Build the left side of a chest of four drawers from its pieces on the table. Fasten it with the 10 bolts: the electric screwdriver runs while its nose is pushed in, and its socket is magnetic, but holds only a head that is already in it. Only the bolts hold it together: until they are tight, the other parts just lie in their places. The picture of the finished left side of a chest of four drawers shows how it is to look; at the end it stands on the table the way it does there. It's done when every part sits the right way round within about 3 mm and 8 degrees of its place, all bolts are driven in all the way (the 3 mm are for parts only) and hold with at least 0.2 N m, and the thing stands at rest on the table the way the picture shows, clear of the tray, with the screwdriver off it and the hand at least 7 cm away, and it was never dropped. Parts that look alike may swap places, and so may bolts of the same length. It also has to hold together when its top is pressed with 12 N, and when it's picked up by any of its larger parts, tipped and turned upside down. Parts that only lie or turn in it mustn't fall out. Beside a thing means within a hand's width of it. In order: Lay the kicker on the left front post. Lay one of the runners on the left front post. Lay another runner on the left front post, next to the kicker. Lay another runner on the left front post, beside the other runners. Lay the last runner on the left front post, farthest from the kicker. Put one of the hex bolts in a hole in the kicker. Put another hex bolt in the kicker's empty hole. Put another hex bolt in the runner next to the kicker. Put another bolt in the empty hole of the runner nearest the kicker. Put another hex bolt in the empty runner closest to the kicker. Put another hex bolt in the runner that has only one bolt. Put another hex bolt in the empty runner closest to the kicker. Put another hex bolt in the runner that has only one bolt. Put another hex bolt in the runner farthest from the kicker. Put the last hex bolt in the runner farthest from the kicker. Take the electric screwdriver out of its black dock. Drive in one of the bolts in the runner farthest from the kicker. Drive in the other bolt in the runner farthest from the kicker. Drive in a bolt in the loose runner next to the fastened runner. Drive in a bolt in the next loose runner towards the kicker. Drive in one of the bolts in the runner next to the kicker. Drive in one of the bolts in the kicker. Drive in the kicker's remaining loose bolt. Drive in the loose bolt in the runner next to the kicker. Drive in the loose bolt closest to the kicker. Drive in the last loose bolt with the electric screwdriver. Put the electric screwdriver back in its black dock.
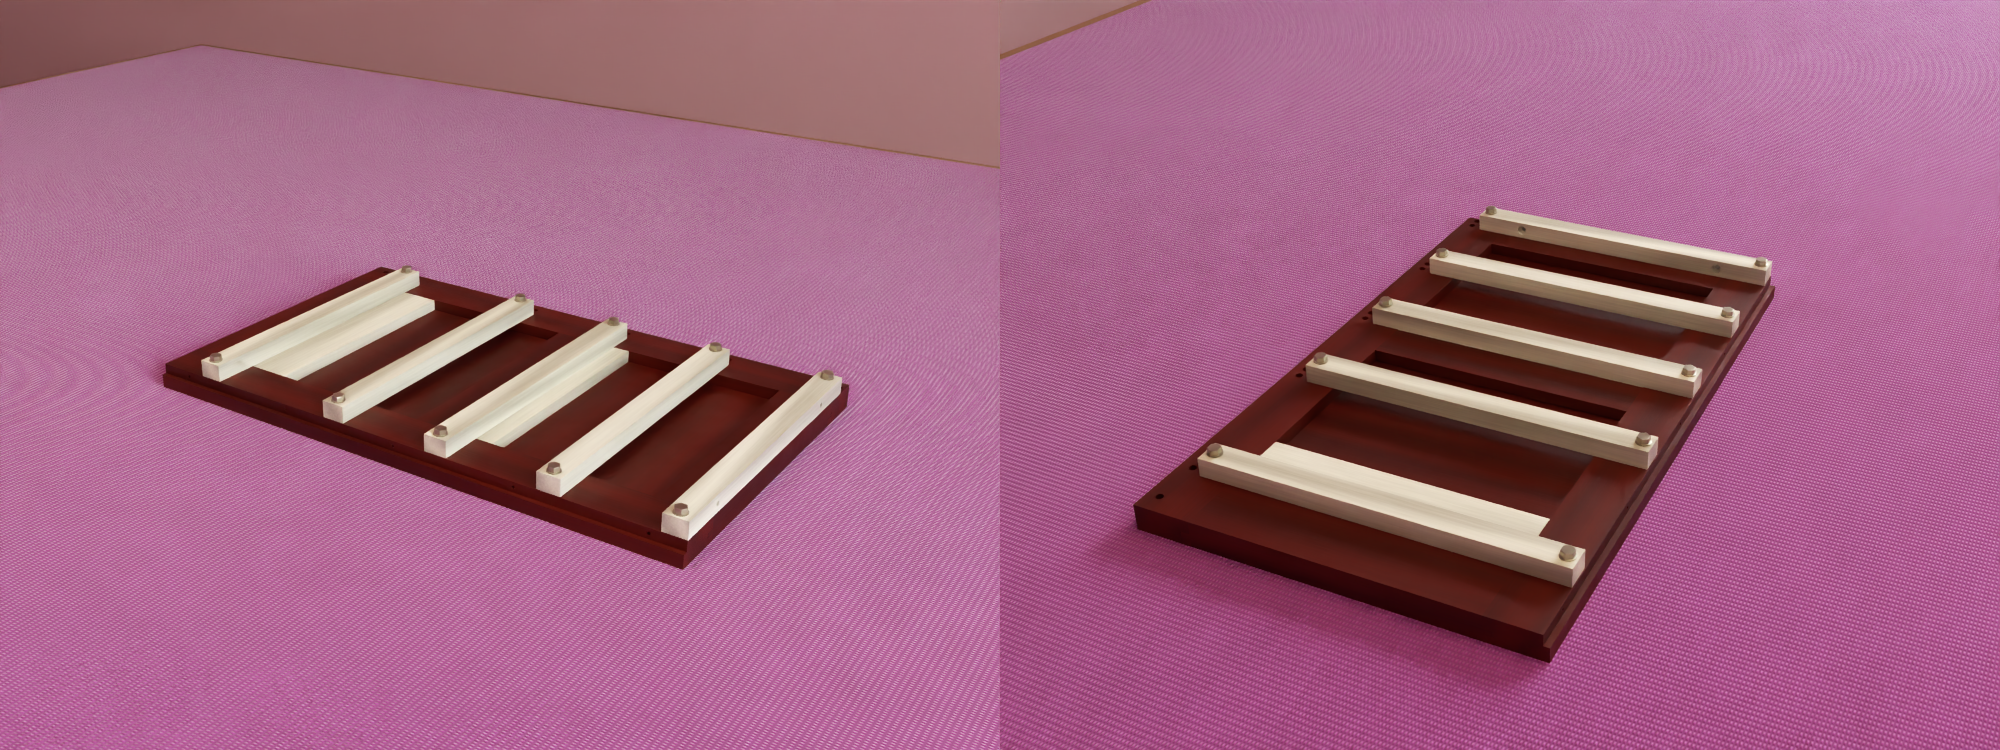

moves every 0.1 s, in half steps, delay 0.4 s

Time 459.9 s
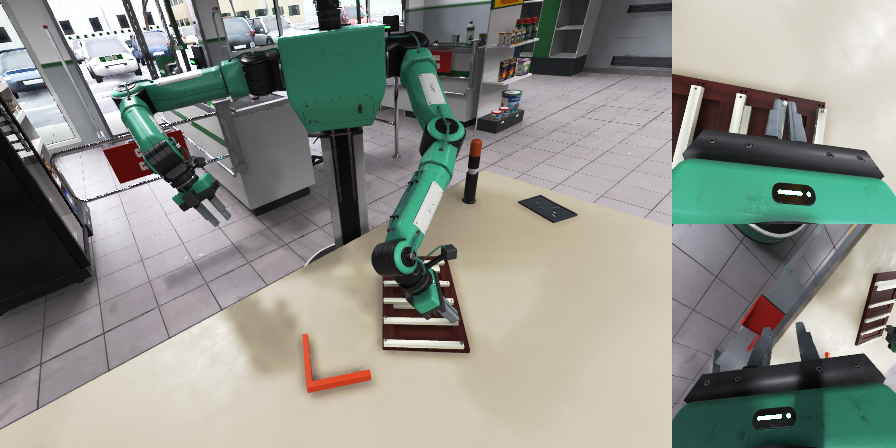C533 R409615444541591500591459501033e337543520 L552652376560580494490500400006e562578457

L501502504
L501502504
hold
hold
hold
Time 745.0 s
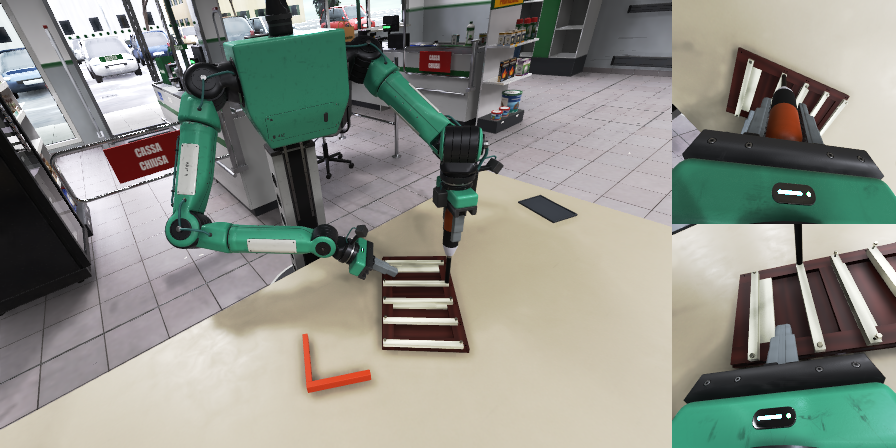C533 R526656421585553490489500401000e388615435 L557617407500600499511499401036e579595491

L498450454e518430457
L501468437e508426451
L502488432e500432452
L502506451
L499522475e494492487
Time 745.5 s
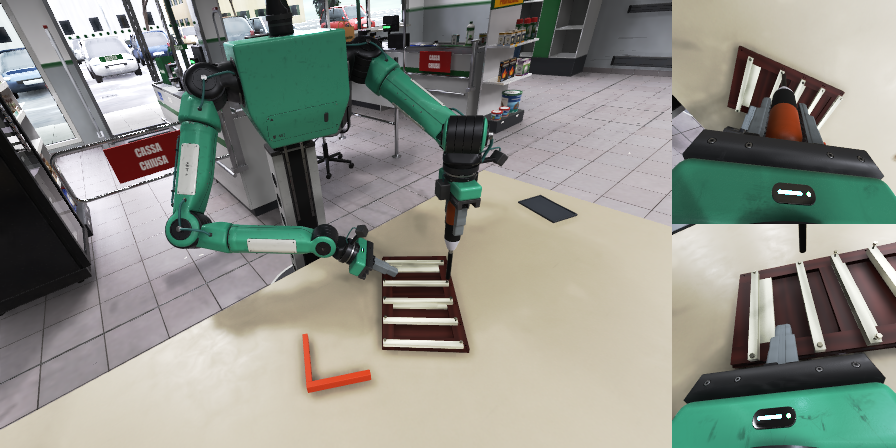C533 R526656420584553490489500401000e388615435 L557610404499600500510500401036e583589488

L498520492
hold
hold
hold
hold
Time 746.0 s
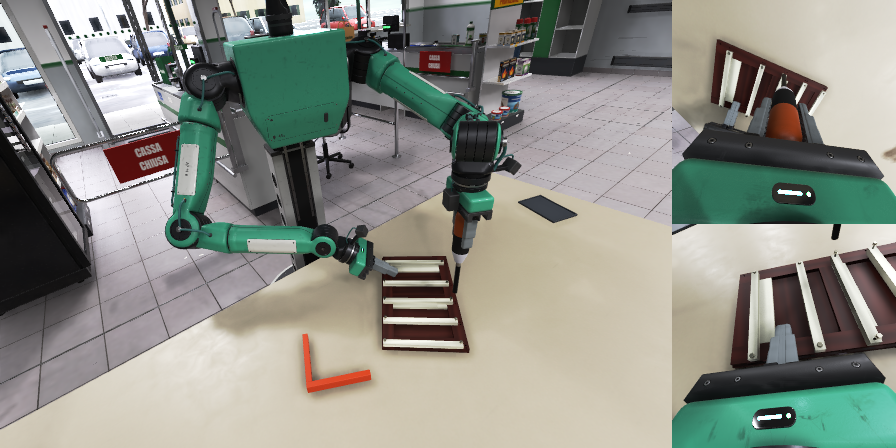C533 R526656420584553490489500401000e388615435 L557611392499600500510500401036e583576479

hold
hold
hold
hold
hold
hold
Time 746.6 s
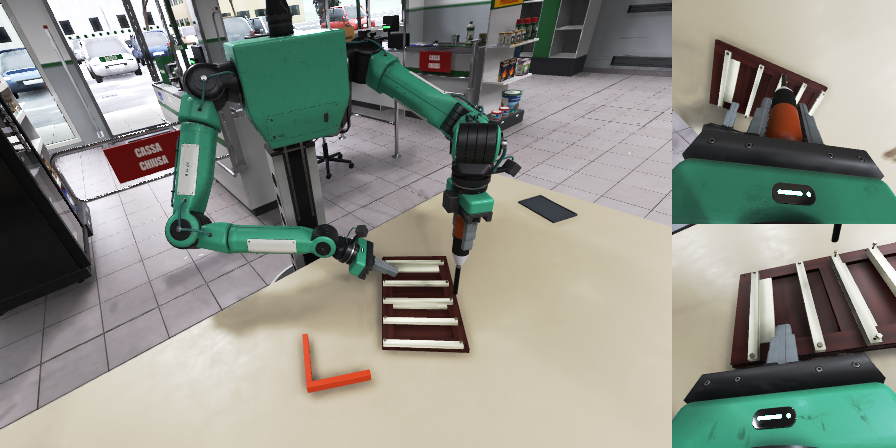C533 R526656421584553490489500401000e388615435 L557611392499600499510499401036e583577479

hold
hold
hold
hold
hold
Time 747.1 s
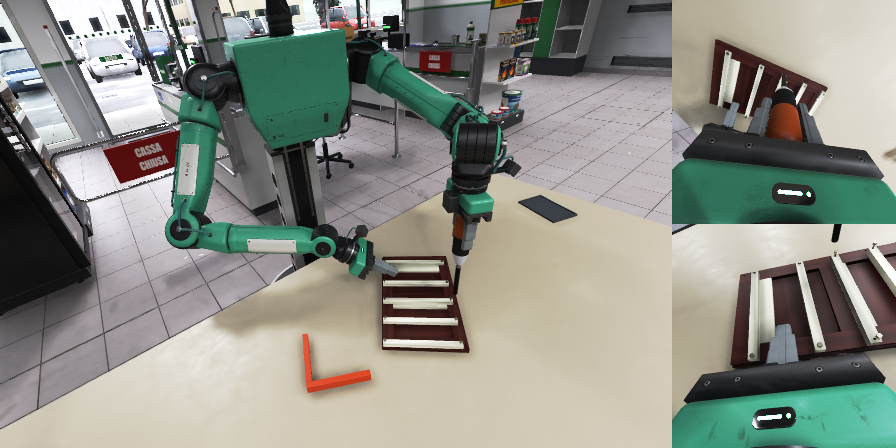C533 R526656421584553490489500401000e388615435 L557612392499600499510500401036e583577479

hold
hold
hold
hold
hold
hold
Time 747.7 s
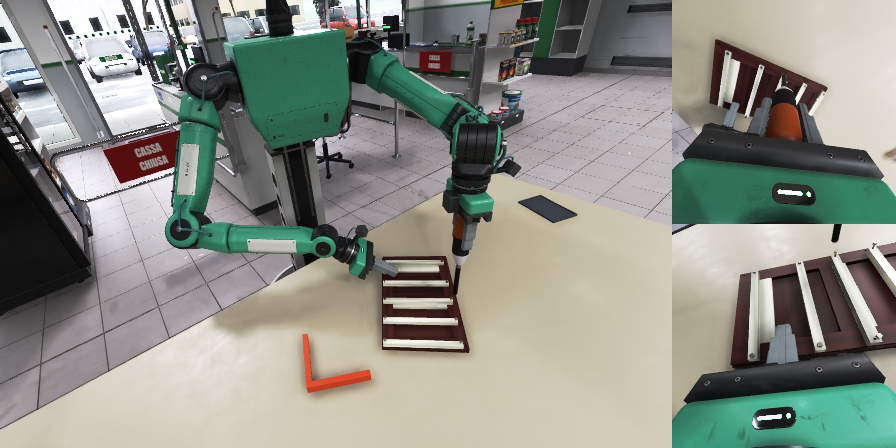C533 R526656421584553490489500401000e388615435 L557612392499600499510500401036e583577479

hold
L497500499
L494502500
L489502499
L487502500
L487502500
L492504500
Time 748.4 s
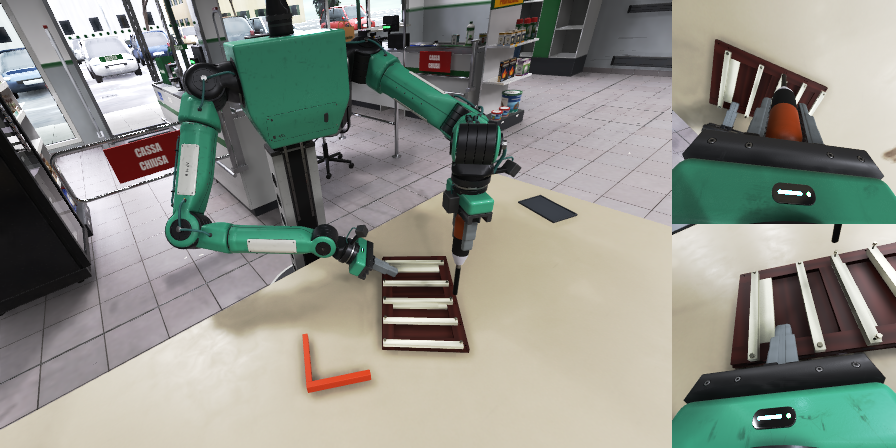C533 R526656421584553490489500401000e388615435 L557612392499600499510500401036e583577479

L496504499
L499502498
L499502498
hold
L497500499
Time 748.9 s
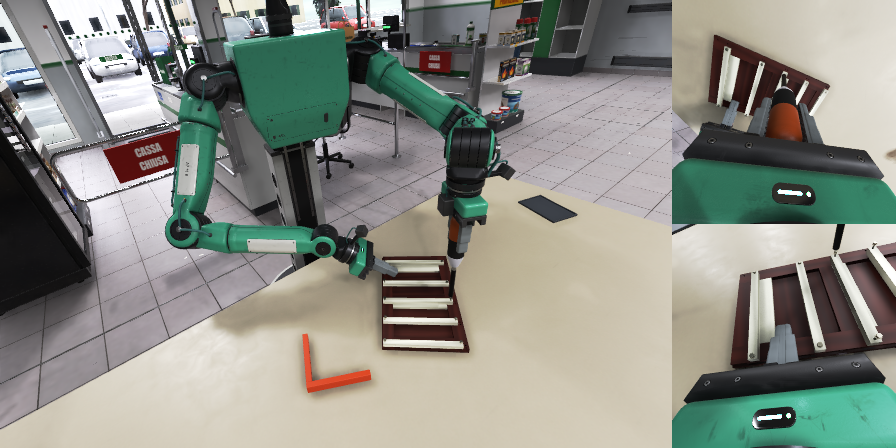C533 R526656421584553490489500401000e388615435 L555613392499600499510500401036e582578479

L497500499
L498502501
L499502498
hold
hold
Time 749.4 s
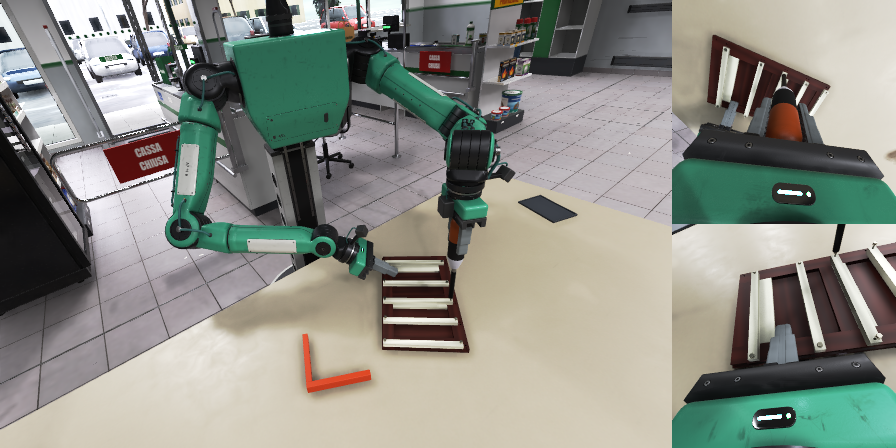C533 R526656421584553490489500401000e388615435 L555614392499600499510500401036e582578479

L497504499
hold
hold
hold
hold
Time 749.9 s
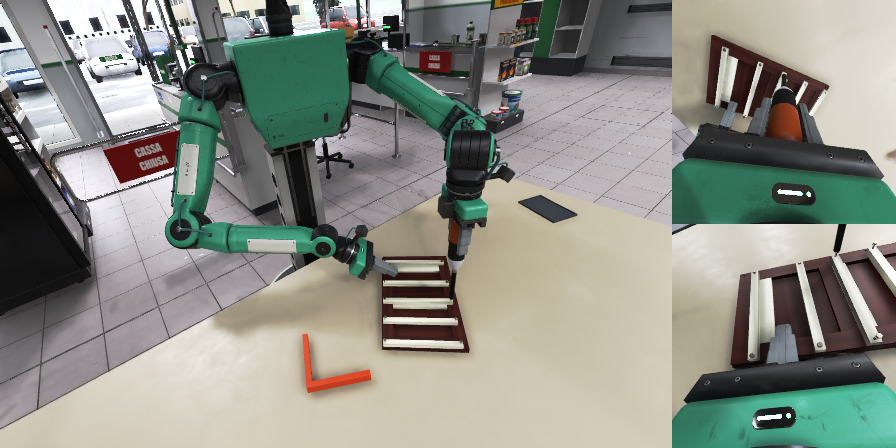C533 R526656421584553490489500401000e388615435 L555614392499600499510499401036e582578479

L498502501503500501500
hold
hold
hold
hold
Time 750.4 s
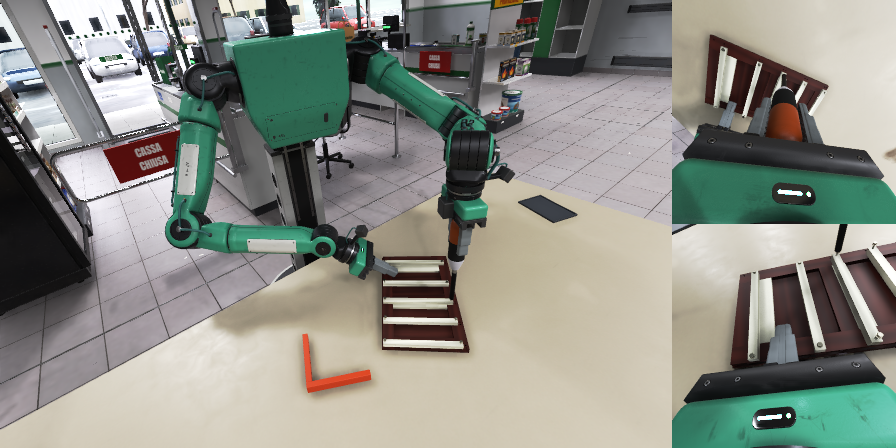C533 R526656421584553490489500401000e388615435 L555614391499600498510498401036e582579479

hold
hold
hold
hold
L501502502
